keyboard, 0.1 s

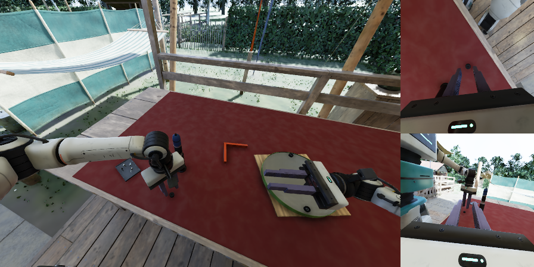R 213 379 196, -100 0 9, 9 0 100, 32. L -118 525 233, -1 100 0, -76 -1 -65, 36. Base. Camera 588, 0 69 72, 100 0 0

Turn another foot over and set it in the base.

L> f2
